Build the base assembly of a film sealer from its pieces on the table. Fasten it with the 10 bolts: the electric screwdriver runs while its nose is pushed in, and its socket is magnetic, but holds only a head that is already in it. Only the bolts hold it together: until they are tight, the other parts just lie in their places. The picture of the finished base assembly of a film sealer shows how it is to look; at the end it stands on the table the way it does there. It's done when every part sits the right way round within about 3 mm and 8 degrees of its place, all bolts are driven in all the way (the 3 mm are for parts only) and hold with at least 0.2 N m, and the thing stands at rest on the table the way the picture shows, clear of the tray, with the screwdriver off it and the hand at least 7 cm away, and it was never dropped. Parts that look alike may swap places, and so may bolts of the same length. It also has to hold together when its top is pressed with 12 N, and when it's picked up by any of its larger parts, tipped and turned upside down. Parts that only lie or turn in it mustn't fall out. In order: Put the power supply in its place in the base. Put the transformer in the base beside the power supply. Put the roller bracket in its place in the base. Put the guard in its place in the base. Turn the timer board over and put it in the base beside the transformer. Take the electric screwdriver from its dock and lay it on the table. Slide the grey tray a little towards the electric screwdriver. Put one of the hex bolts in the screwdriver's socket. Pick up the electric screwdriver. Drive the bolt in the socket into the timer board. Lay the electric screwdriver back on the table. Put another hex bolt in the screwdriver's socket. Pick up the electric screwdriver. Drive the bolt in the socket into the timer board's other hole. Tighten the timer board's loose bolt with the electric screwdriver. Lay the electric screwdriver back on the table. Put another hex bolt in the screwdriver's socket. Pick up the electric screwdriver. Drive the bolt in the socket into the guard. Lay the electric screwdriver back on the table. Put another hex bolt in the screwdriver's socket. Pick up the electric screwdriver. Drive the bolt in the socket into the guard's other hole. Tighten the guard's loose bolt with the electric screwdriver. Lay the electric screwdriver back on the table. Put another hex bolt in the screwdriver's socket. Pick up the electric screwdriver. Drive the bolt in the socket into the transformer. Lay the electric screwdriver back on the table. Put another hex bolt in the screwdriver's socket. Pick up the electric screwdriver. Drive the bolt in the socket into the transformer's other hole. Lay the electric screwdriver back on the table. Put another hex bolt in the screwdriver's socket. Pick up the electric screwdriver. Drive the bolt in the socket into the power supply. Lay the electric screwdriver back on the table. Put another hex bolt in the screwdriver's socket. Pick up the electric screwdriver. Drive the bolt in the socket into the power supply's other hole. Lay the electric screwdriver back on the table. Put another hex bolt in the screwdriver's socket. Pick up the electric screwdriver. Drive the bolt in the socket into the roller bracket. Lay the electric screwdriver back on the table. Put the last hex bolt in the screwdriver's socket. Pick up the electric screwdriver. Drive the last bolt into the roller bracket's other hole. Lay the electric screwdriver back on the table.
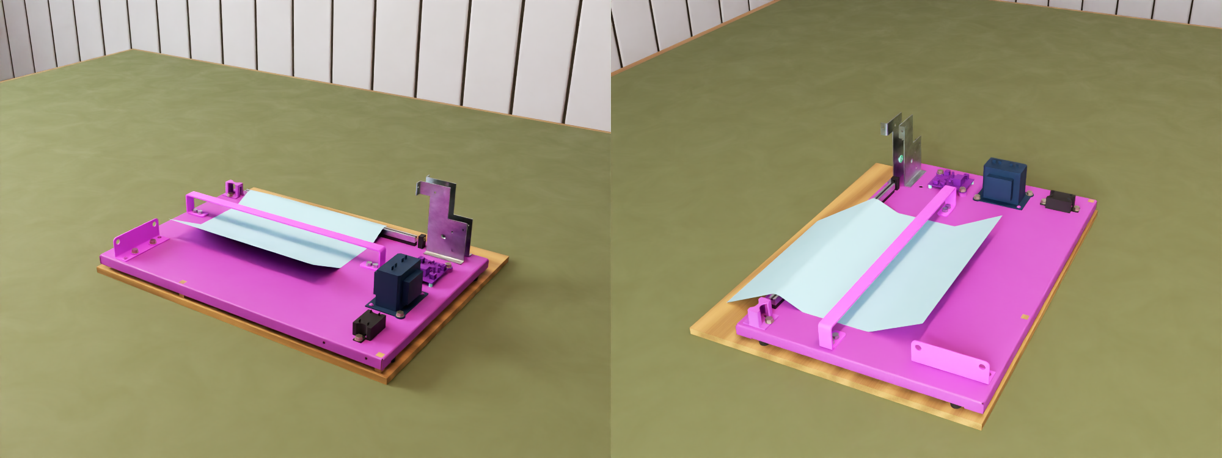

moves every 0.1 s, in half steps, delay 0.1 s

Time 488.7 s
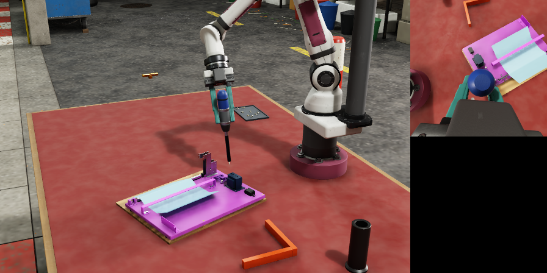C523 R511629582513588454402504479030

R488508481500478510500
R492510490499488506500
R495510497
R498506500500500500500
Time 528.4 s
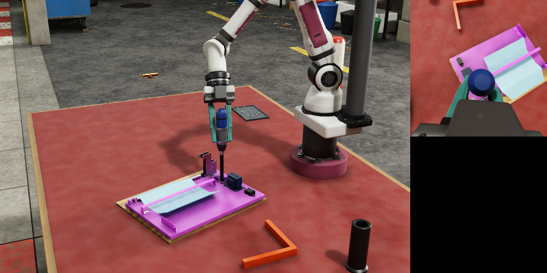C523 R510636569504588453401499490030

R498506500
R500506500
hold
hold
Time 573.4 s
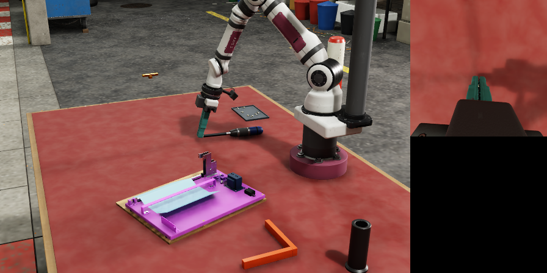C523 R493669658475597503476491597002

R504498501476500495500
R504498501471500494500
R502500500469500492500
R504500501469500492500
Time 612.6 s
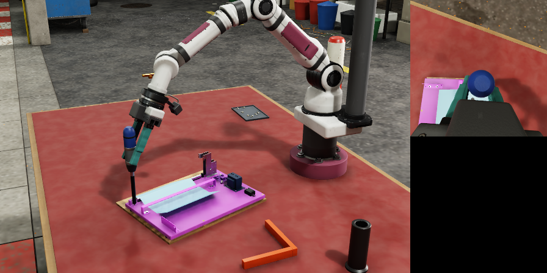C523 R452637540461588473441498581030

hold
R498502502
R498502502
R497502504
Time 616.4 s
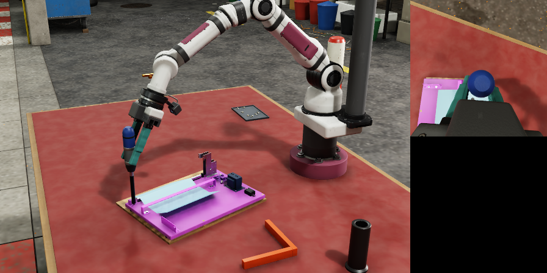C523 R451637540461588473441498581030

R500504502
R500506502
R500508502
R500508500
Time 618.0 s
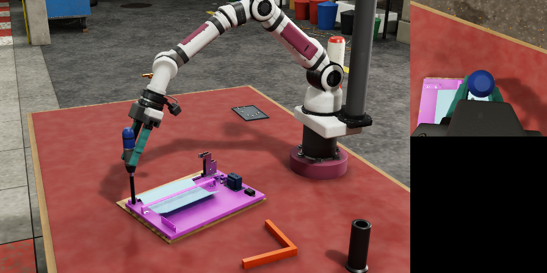C523 R451637540461588473441499581030

hold
hold
hold
hold
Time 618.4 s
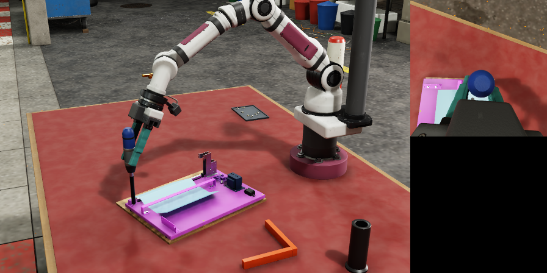C523 R451637540461588473441499581030

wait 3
R500502500
R500500500
R500498500
hold
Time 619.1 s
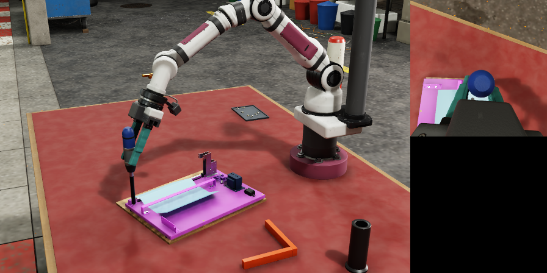C523 R451637540461588473441499581030

hold
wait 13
R500500500500498500500
R500500500500494500500
R500500500500492500500
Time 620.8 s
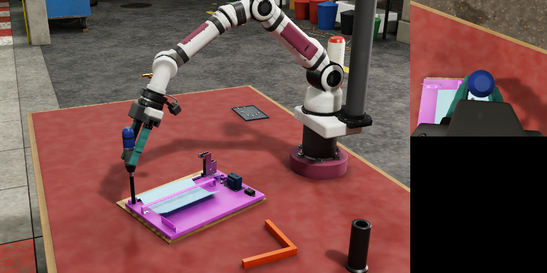C523 R451637540462588473440499580030

R500500500500494500500
R500500500500496500500
hold
R500498500
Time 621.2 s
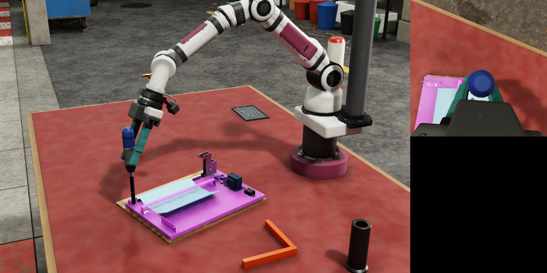C523 R451637540463588471437499577030

R500494500
R500492500
R500490500
R500492502
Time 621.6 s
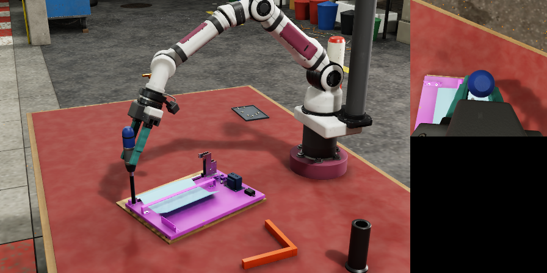C523 R451636540463588471437499577030

hold
R500498500
hold
hold
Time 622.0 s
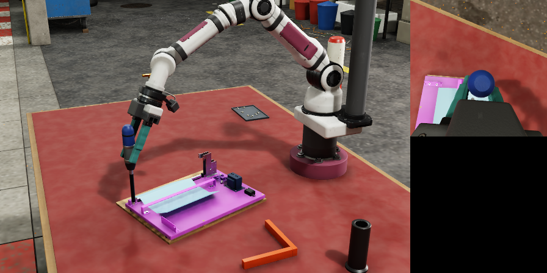C523 R451636540463588471437499577030

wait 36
R502496500
R502490498
R502480498
R501474504500504498500
R505470515499510494500
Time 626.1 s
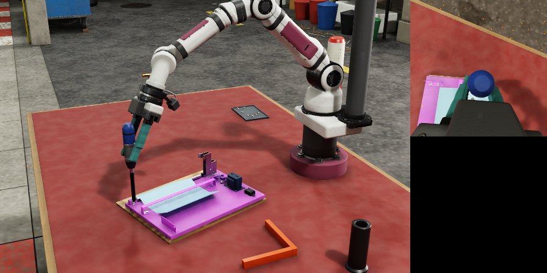C523 R451633540463588471437499578030

R510468529496516489500
R513474548493526482500
R515484566490534478500
R519494586488542471500
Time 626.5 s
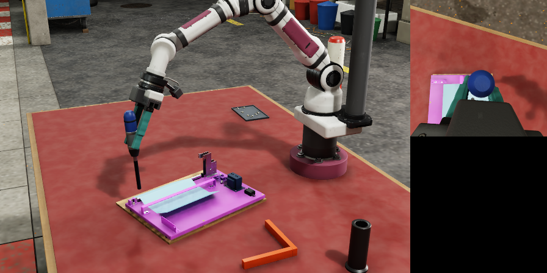C523 R454627548468591473450508586030

R527500595486548469500
R530508600485552466500
R530512600484554468500
R529514598482554468500
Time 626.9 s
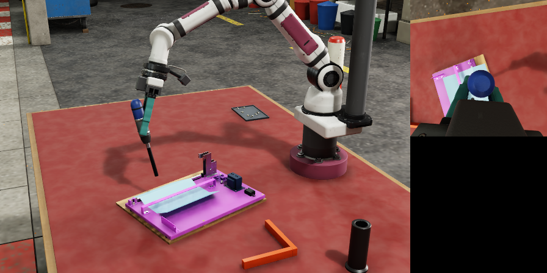C523 R459628568479593471485526595030

R533514597480554469500
R539514596479554471500
R544512595479554473500
R545512591477554473500
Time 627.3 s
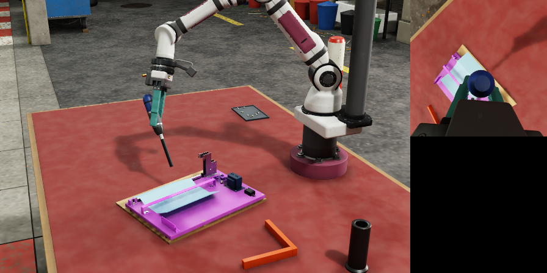C523 R466631588486592464529539587030

R544514585475554474500
R543518580476554477500
R543520580476554479500
R546522583473556480500
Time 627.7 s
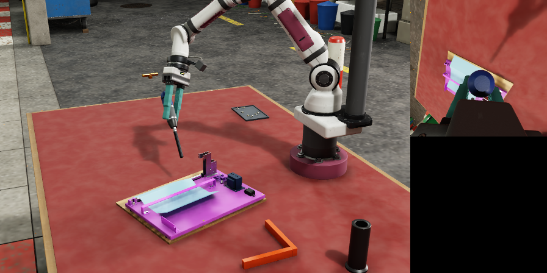C523 R475634605484587452566545560030

R550524584471556482500
R552526582473554484500
R555528579473554484500
R556530575472556486500
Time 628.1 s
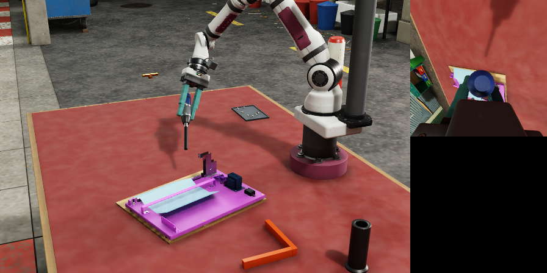C523 R485639623473578443587545519030

R557532569472556488500
R558530563472556488500
R557528561469556490500
R555528560471556492500
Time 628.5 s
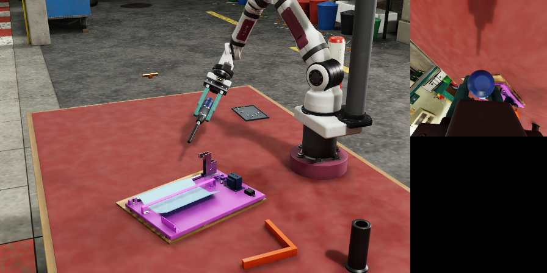C523 R499646639452566443588535467030

R553532562471556494500
R553532560471556494500
R553534558470556496500
R556536554472558498500
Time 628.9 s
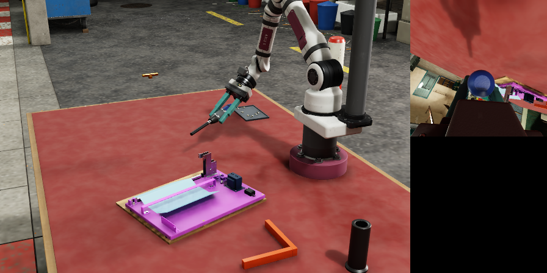C523 R509651651434557451570523433030

R559536551472556498500
R556540544474550499500
R547542538480544500500
R537542528484534499500
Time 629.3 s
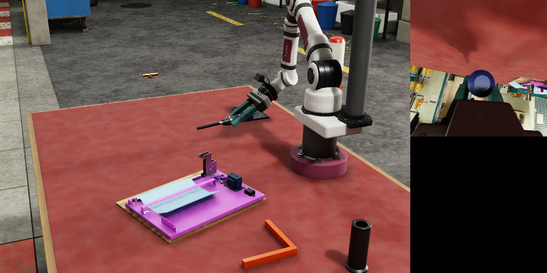C523 R520659661418549469539507408030

R529542520488524500500
R516538511494514499500
R505530505498508500500
R502520502
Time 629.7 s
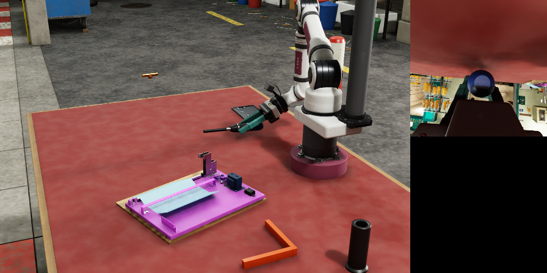C523 R525668665414547479524501403030

R500514502
R500508502
R498504500
R500502500
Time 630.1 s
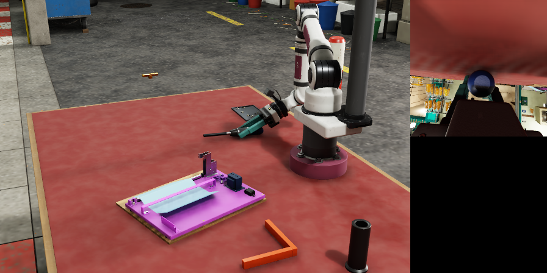C523 R525671666414547480523501403030

hold
hold
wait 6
R500500500500500500515
R500500500500500500503
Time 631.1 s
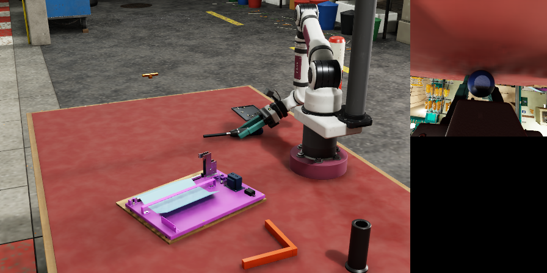C523 R525671665414547480524501403030

hold
hold
hold
hold
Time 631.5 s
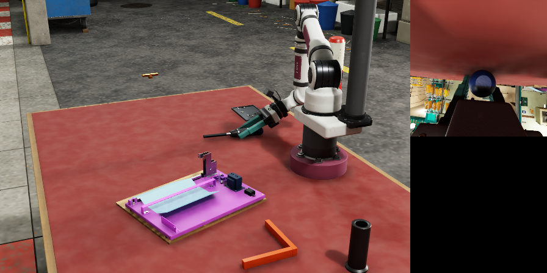C523 R525671665414547480523501403033

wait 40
R500500500500500500509
R500498500
R500492500
R498484500
R498474502
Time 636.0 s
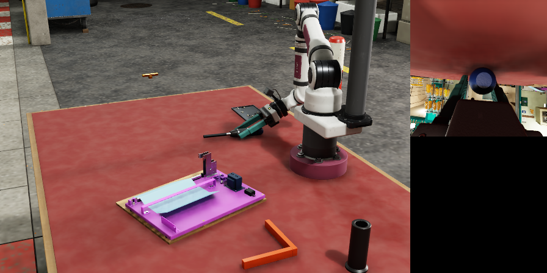C523 R525669665414547480523501403042

R500466502
R500458500
R500452500
R499454506502494500500
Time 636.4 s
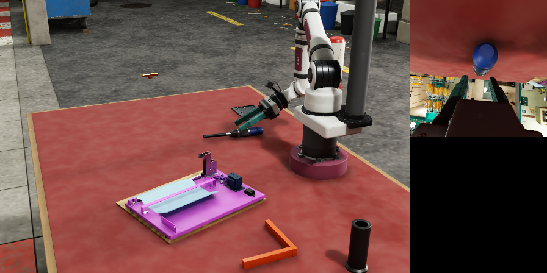C523 R525660666414548480523501403042

R500462512507488497500
R499472522513480497500
R499484533518470493500
R500494541524462491500
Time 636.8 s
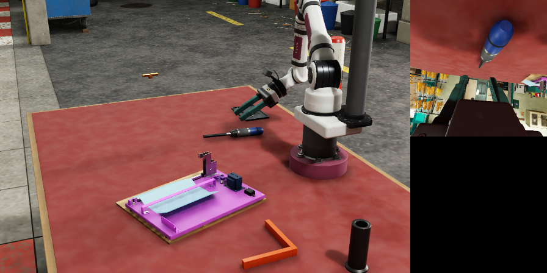C523 R525654670420553472537508408042

R501504547531456490500
R504512550533452488496
R507514555533452486500
R507514557536452485490
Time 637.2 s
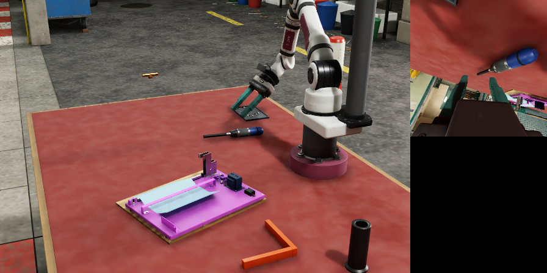C523 R526656682439569460571523433032

R504518558535450487500
R506518560535450487495
R508518561535450487500
R510516561537450487494
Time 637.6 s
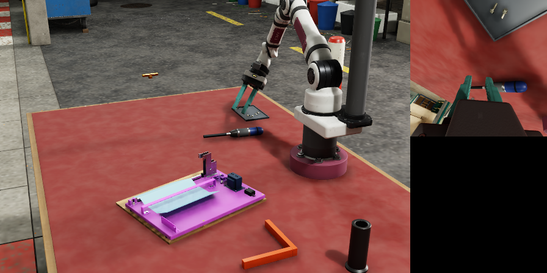C523 R527659693459582460590528466027

R510516561537450487500
R510516561535450487495
R512514560536450485500
R514512560538450485495
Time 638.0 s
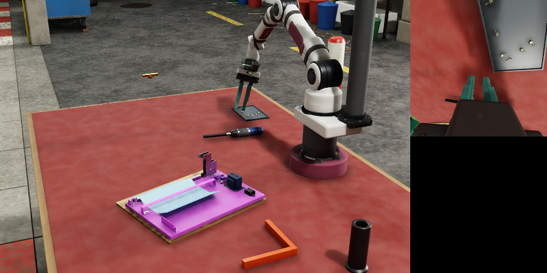C523 R529662706481594472597522508016

R515512558535450487500
R513514554533452488500
R513518548529458490500
R508518538524466491500
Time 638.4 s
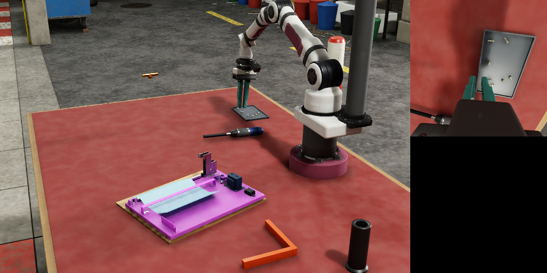C523 R532665718496599491590508544011

R506518530518476493500
R505516517511484496500
R503512507507492497500
R502508502
